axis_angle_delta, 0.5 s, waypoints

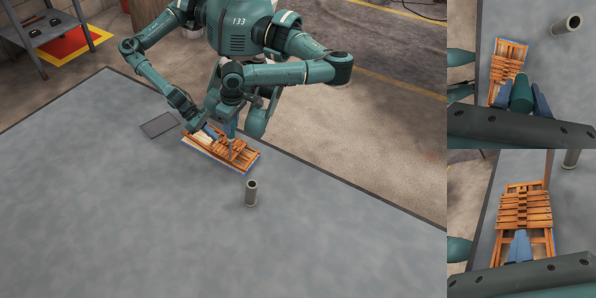R 378 128 809, -13 72 -68, 98 18 0, 0. L 431 236 971, -1 0 -100, 100 1 -1, 34. Base. Camera 1038 621 1704, -53 -37 -76, -57 82 0

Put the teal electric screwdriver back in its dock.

right position: -0.1 -1.7 2.3; rotation: -0.99 0.14 0.07 0.8; gripper: 0.0
left position: 0.0 0.0 3.3; rotation: -0.84 -0.35 -0.43 0.2; gripper: 0.0
base: 0.0 0.0 0.0
